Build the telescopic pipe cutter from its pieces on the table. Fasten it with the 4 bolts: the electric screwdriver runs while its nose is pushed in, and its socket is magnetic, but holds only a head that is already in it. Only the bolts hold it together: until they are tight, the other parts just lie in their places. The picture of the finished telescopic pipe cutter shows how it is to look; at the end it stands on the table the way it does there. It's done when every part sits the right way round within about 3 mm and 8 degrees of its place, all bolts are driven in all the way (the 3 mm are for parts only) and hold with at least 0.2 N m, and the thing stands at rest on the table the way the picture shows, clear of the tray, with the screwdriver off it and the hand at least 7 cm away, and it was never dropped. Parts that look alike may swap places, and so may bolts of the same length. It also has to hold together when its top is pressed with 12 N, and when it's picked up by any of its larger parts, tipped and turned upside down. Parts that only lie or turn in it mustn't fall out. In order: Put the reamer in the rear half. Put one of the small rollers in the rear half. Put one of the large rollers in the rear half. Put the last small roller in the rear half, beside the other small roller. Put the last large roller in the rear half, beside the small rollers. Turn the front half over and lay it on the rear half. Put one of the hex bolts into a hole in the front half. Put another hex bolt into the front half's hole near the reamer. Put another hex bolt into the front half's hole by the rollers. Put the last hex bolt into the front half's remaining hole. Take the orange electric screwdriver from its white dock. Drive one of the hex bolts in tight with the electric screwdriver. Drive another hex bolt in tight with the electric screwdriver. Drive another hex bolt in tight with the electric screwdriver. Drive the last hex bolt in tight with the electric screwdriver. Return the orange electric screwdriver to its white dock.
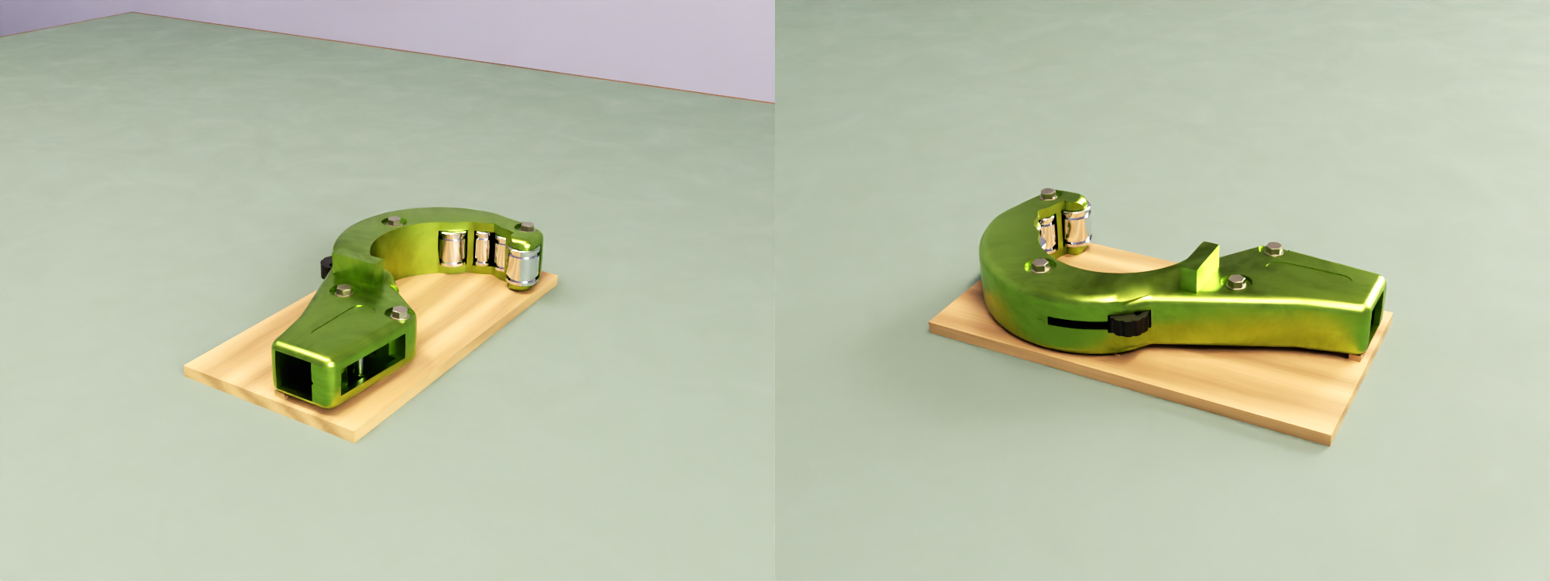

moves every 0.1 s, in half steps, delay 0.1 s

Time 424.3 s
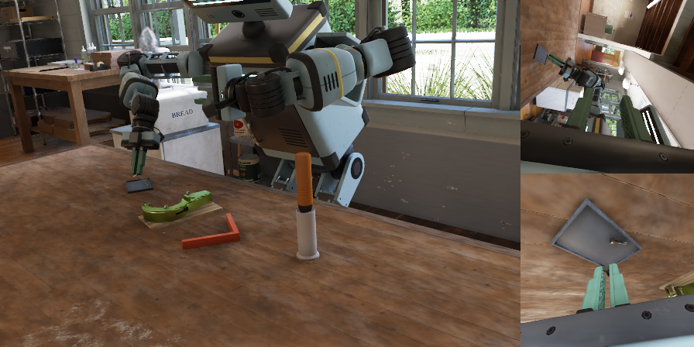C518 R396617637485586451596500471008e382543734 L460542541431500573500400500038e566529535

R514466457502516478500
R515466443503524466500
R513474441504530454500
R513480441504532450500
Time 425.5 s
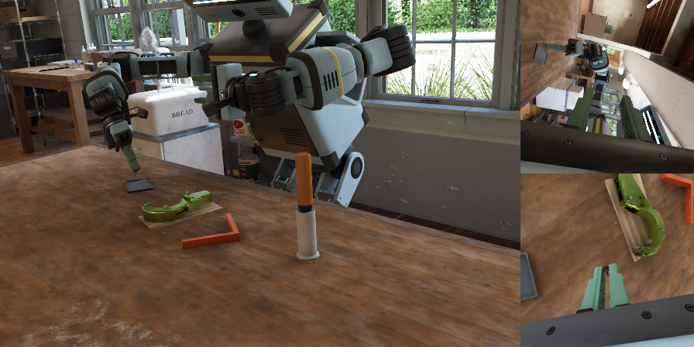C518 R406604600541584464526452416008e378540698 L461542541431500573500400500038e566528535

R517502441528530456500
R515502441530530456500
R515504439532528456500
R517508435531526458500e529530416
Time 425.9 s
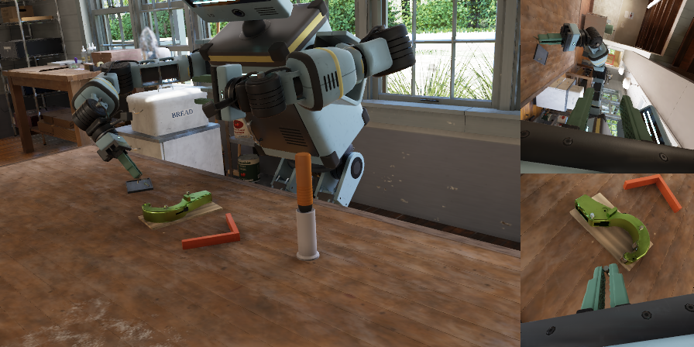C518 R410604587560574470491470405008e380546681 L460542541431500573500400500038e566528535

R520516429531524462500
R518520431527520470500
R515522445515510483500
R511528465507504493500
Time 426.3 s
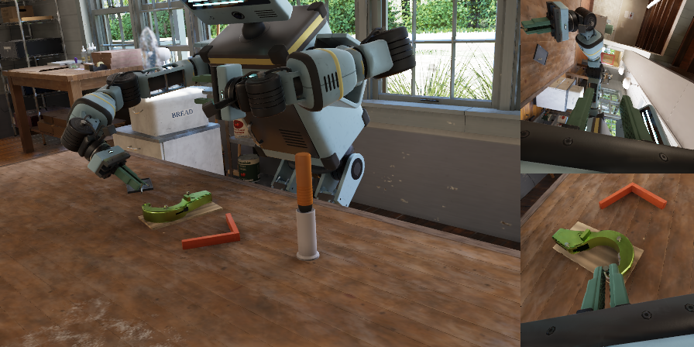C518 R414607572574562475471496404008e389554662 L461542541431500573500400500038e566529535

R503522484
R498514498
hold
hold
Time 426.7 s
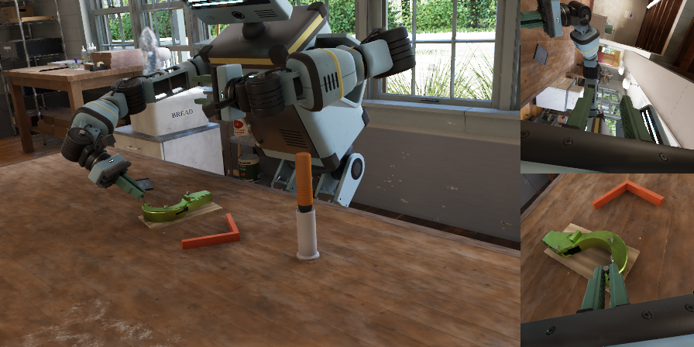C518 R415611569575561475470498405008e394558655 L460542541431500573500400500038e566529535

hold
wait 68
R500502500
R500504500
R500508502498500498500
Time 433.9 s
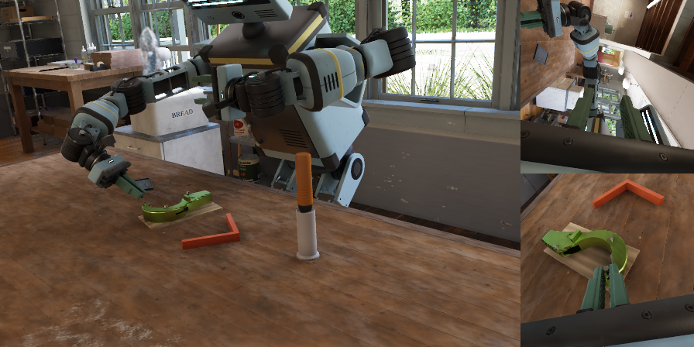C518 R415612569575561475470498405008e394558655 L461542541431500573500400500038e566529535

R498510504
R498510504
R500506502
R500506500
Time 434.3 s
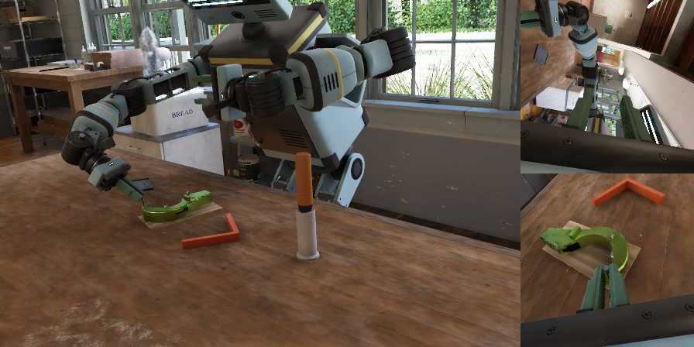C518 R415614570575561474470497405008e394560656 L460542541431500573500400500038e566529535

R500506500
R502506500
R500508500
R500508500
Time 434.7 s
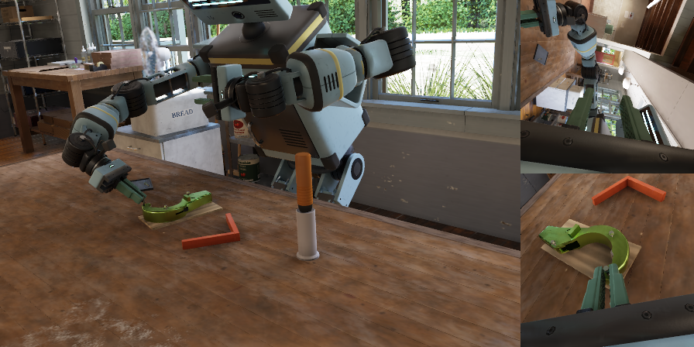C518 R415615570575561475470497405008e394561656 L460542541431500573500400500038e566529535

R500506500
hold
hold
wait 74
R500500500500500500514
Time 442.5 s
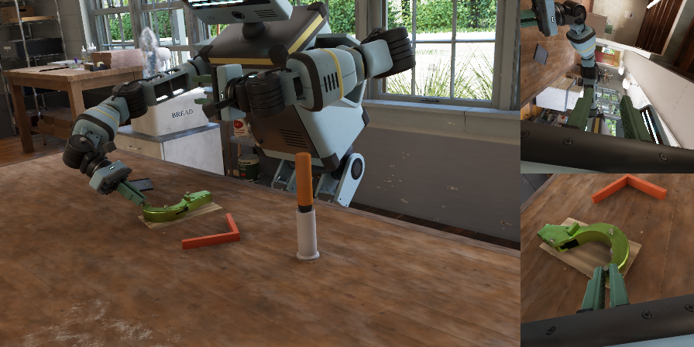C518 R415616570575561475470497405008e395561655 L460542541431500573500400500038e566529535

R500500500500500500505
hold
hold
hold
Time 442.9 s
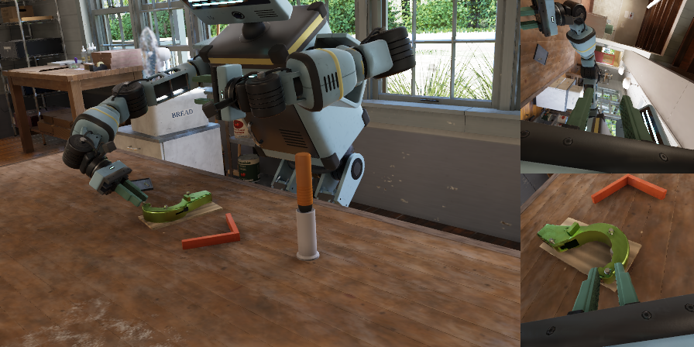C518 R415616570575561475470497405022e395561655 L460542541431500573500400500038e566529535

hold
hold
hold
hold
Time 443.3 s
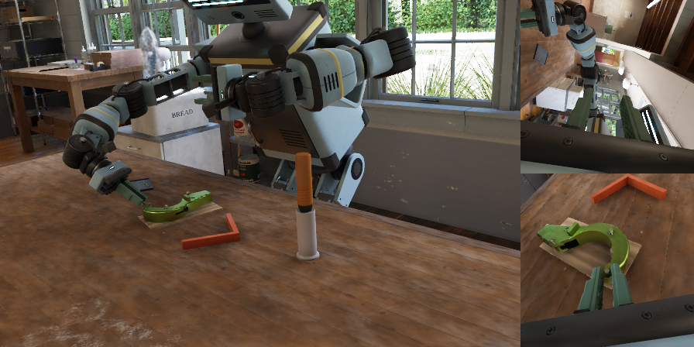C518 R415616570575561475470497405013e395561655 L460542541431500573500400500038e566529535

R500494500
R500484500
R500464502502502500500
R495452510508506499500
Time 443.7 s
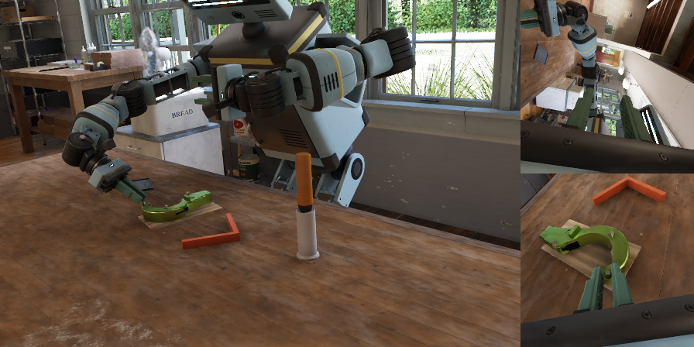C518 R415613570575561475470497405013e394561656 L460542541431500573500400500038e566529535

R486460523524520496500
R479474534541532493500e473458534
R477486540547538492500
R476494542547540492500
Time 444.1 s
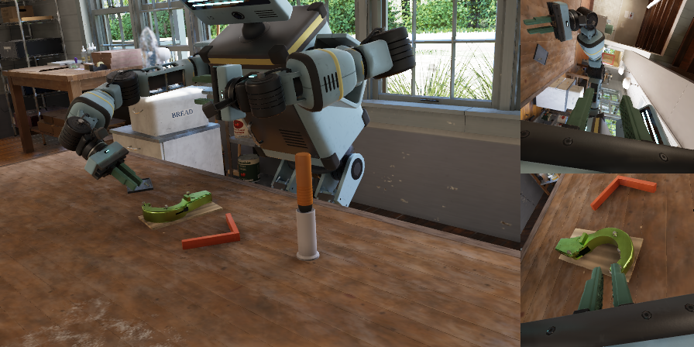C518 R411606575573564475454519413013e389553662 L460542541431500573500400500038e566529535

R476496542545540494500
R476496542545542494500
R478498542543544491500
R478500542543544491500e487464533
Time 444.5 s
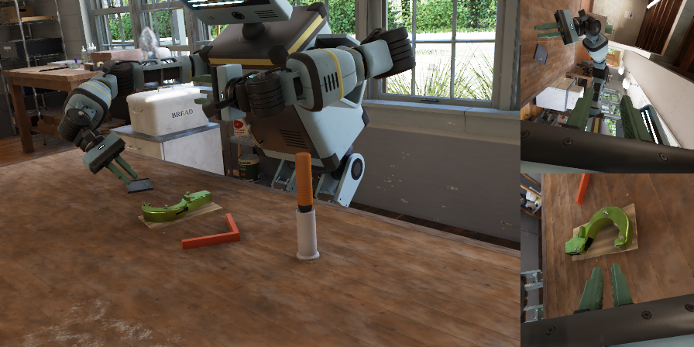C518 R406605585568569475432547444013e384545670 L461542541431500573500400500038e566529535

R478498544543544493500
R480496545541544493507
R482498545539546493500
R482500543539548493500
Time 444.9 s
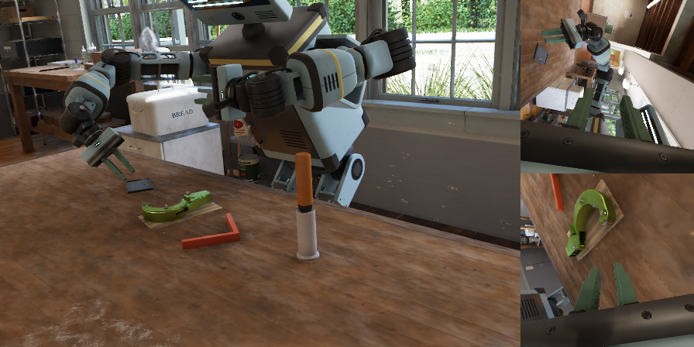C518 R401605595563573475423562487020e381537678 L461542541431500573500400500038e566530535

R485500541539548493500
R487500541537548491500e493484540
R489500541535548491500e490494547
R491500541535550493500e492496550 Le498496500
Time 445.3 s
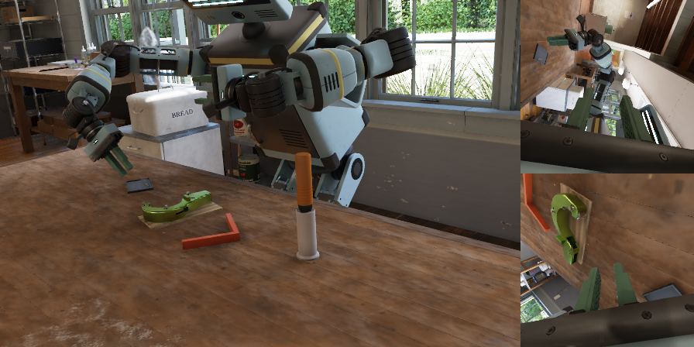C518 R398605604558577474431564534020e380532687 L461542541431500573500400500038e566529535

R493502540533552493500e494496548
R497504542533552491500e496500548
R497496540531552490500e496498550 Le500498500
R499504542531552490500e498502552
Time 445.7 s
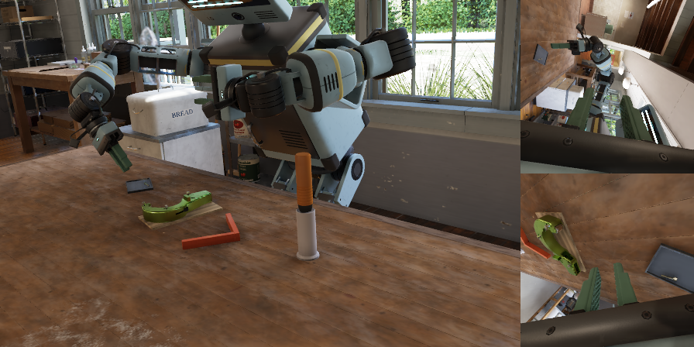C518 R397606613552581472456553572020e379531698 L461542541431500573500400500038e566529535

R497502540527554490500e500500552
R500512546529556488500e499510556
R501502540525556488500e503508556
R503508540525554488500e504512552
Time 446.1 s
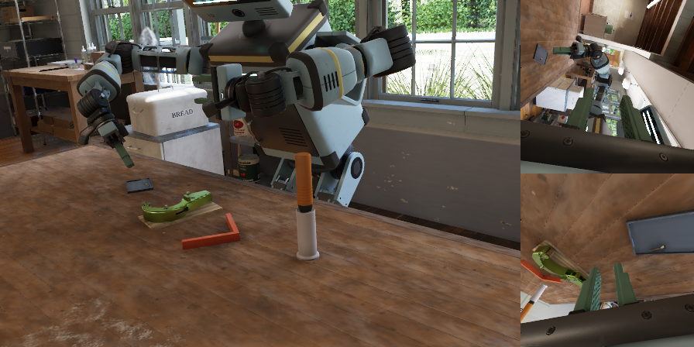C518 R396606623545583469494538592020e378532710 L461541541431500573500400500038e566528535

R507510541523554488500
R505504537521556488500e508508553
R509512539521556486500e510522553
R511508537519558484500
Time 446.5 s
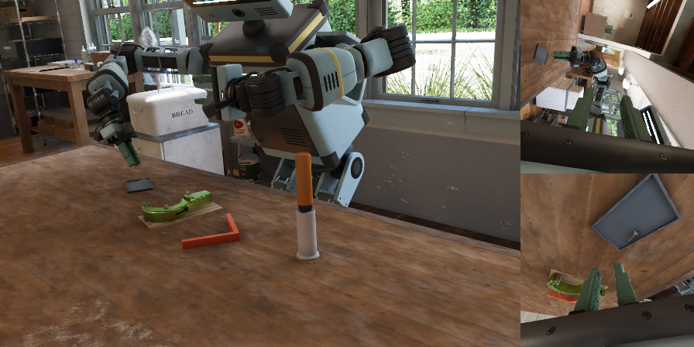C518 R398608632539585465536520591020e380534721 L461542541431500573500400500038e566528535

R513510535519558484500e512516549
R512514529515554485500
R510536525511542487500e508524529
R509544517509528491500 Le498496500
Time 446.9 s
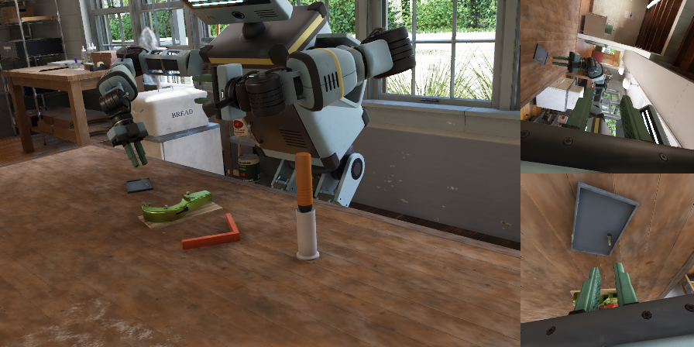C518 R400611639533586461572504569020e382538732 L461542541431500573500400500038e566529535

R505532508e500512504
R500516502500504500500
hold
R500500500500500500500
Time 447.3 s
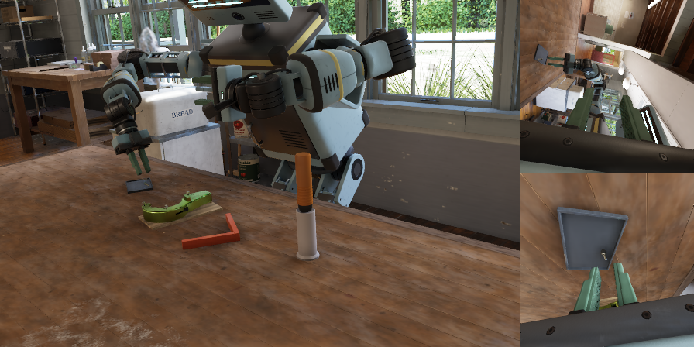C518 R401617640532586460578500562020e383541734 L460542541431500573500400500038e566530535

R500502500
hold
hold
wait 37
R500502500500500500492
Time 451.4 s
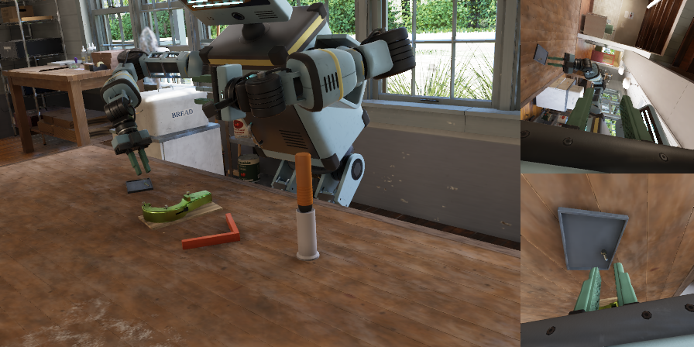C518 R401618640532586460578500562020e383541734 L460542541431500573500400500038e566529535

R502506498
R502516498e498512496
R502528496500502500500
R502532494500504500500
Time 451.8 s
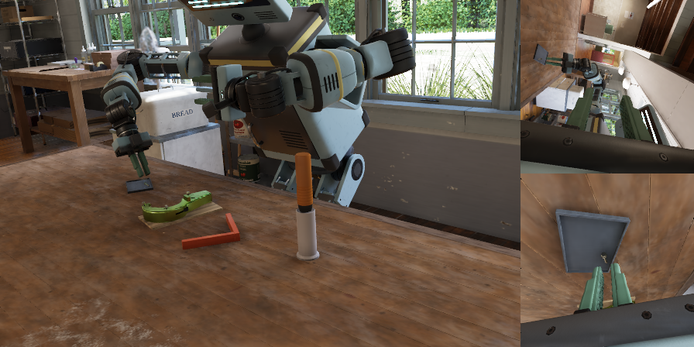C518 R402620640532586460578500562012e382542733 L460542541431500573500400500038e566530535

R502526496
R502522500
R500514500
hold
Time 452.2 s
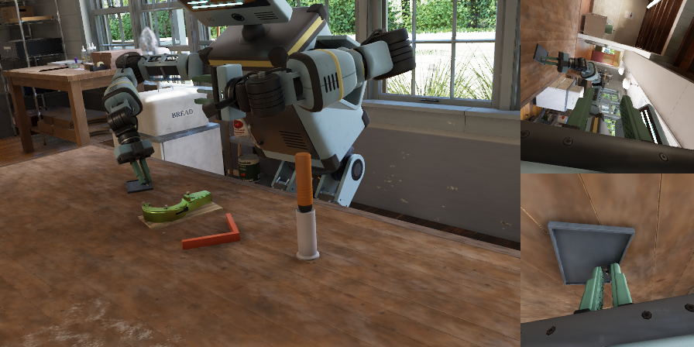C518 R402626639531586459579500561012e381544731 L460542541431500573500400500038e566530535

R500504500
R500504500500500500488
hold
hold
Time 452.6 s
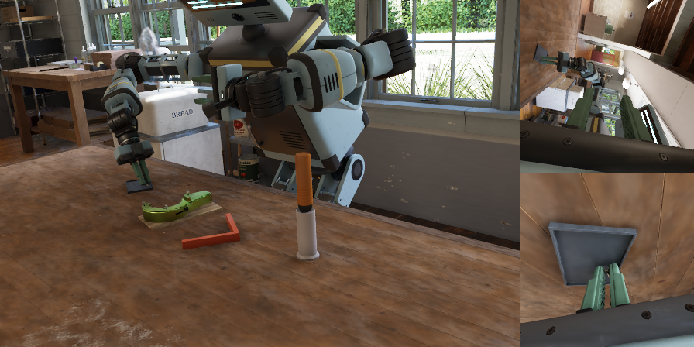C518 R402626639531586459579500561008e381544731 L460542541431500573500400500038e566530535

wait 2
R502496502
R502488502
R500474502
R498462500
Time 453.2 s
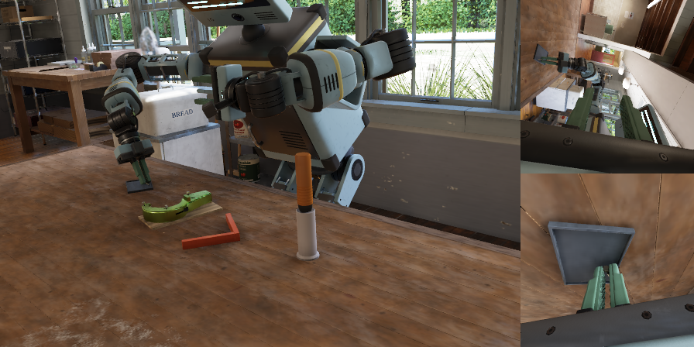C518 R402625640531586459579500561008e382544731 L460542541431500573500400500038e566530535

R498464500
R500474500
R500486500
hold
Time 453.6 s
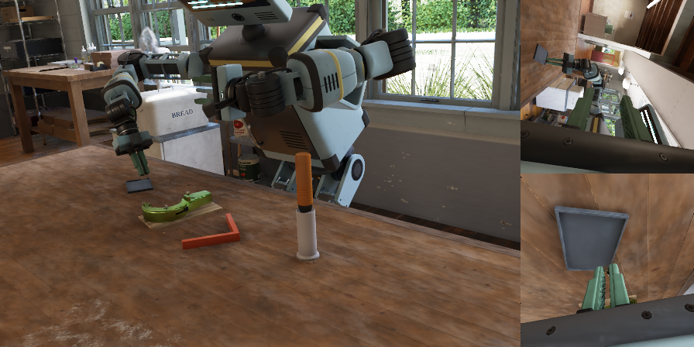C518 R402618640531586459579500561008e383543734 L461542541431500573500400500038e566530535

hold
hold
R500500500
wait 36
R502496496
R507490491
R516480479498494506500
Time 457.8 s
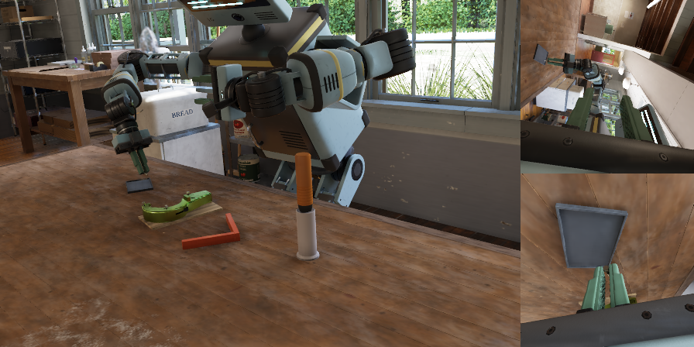C518 R402617639531586459579500561008e383542734 L460542541431500573500400500038e566530535

R527472462493486517500
R536468449488478529500
R538472449483470537500
R536478451482466543500
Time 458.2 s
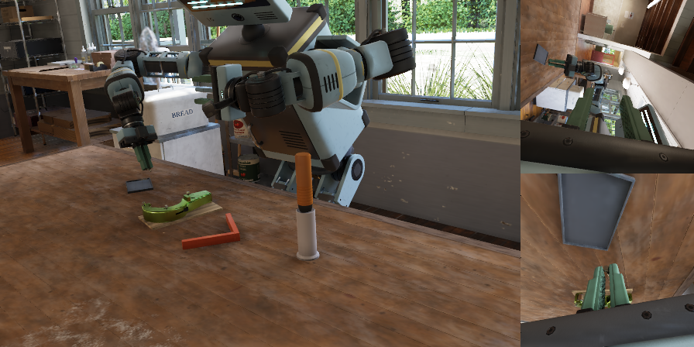C518 R407611632525587458572513568008e380539727 L460542541431500573500400500038e566530535

R532482452484464545500
R532484452486464545500
R532484450488464547500
R532486450492464550500e497492415
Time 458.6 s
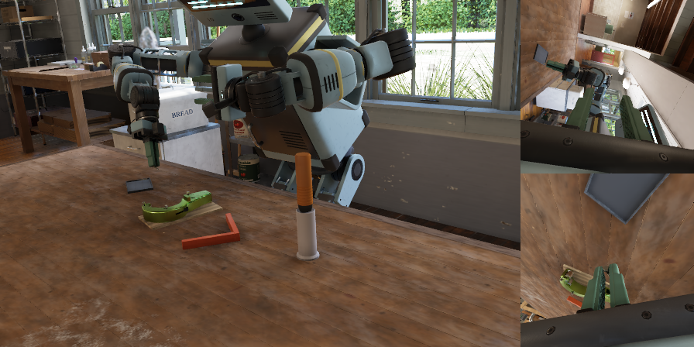C518 R414607621508587452542541581008e378534714 L460542541431500573500400500038e566530535

R532490452494464548500 Le500496500
R536492455494466548500e508490406
R536494453496466550500
R538500453500466550500
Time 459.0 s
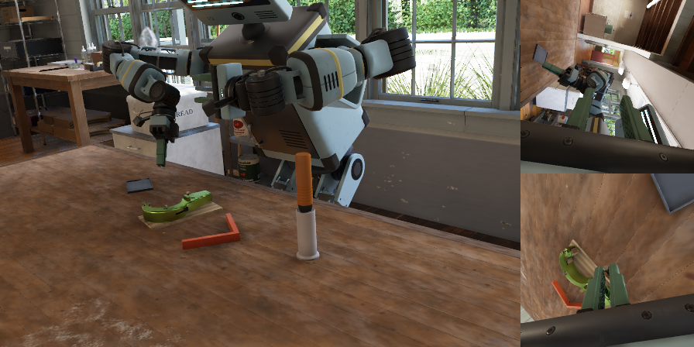C518 R421604610490584446500554584008e379531694 L460541541432500573500400500038e566529535

R538496449502468550500e539474387
R538500451504468550500 Le500496500
R538502451504468550500
R536502449506470551500
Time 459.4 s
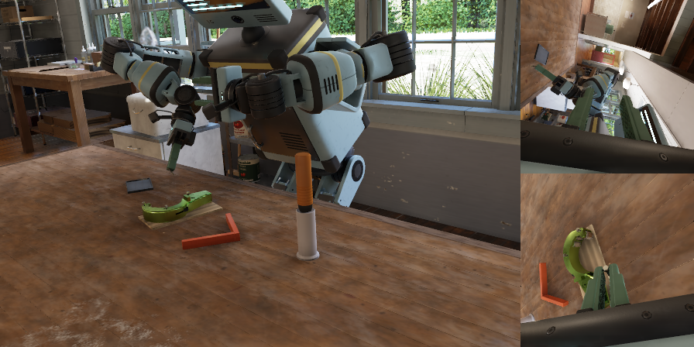C518 R429604599473577443459545580008e387527669 L461542541431500573499400500038e566530535

R536512453510472551500
R538508447510474551500e588488405
R545518441512476549500
R543524443511480539500e589510423
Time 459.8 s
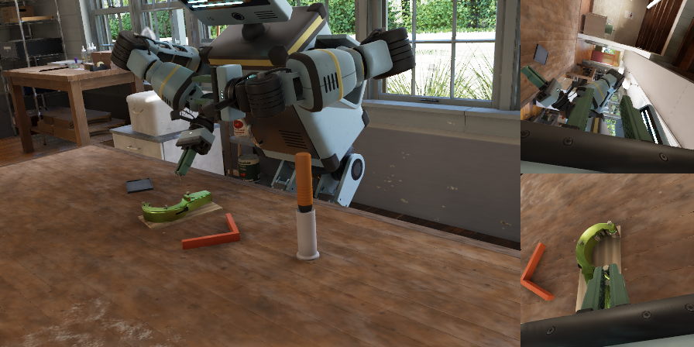C518 R437605588457567439430518569008e404524647 L460542541432500573500400500038e566530535

R534530457504488520500
R518530475502496506500
R505522492
R498512498
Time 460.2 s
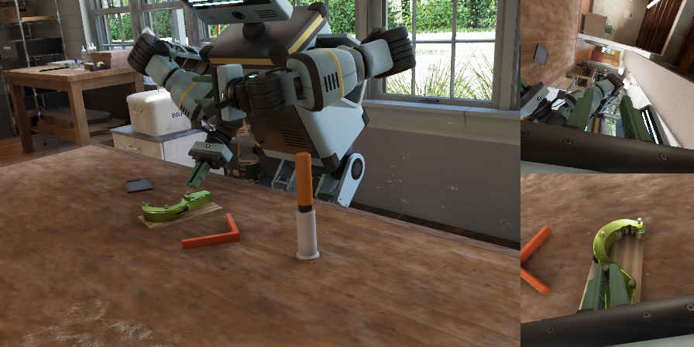C518 R445611578451561438422500562008e418528635 L461542541431500573500400500038e566529535

hold
hold
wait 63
R502502502
R504506502
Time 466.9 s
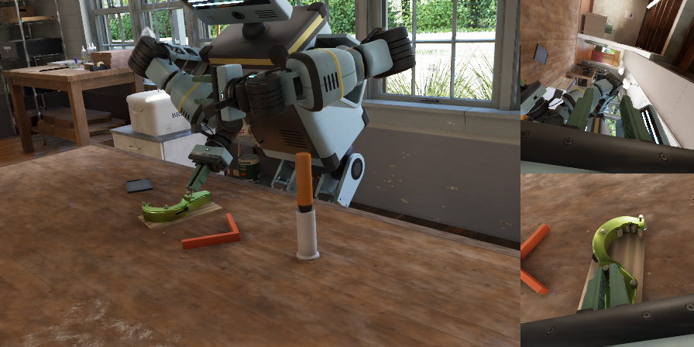C518 R444613578451561438422500562008e418529634 L460542541431500573500400500038e566529535

R504508502498500500500
R502506502
R500506502
R500504500
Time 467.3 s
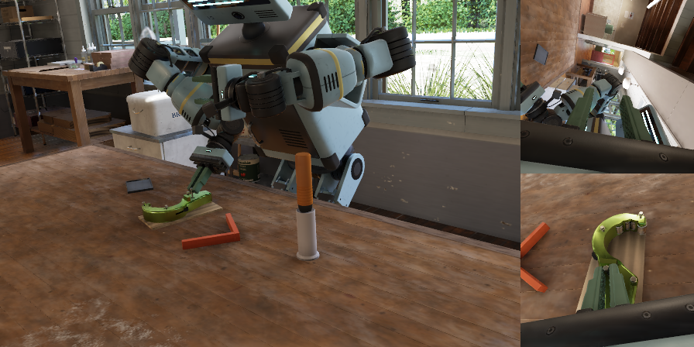C518 R445614578451561437422501562008e418530634 L461542541431500573500400500038e566529535

R500504498
R500506500
R500508502
R500510502
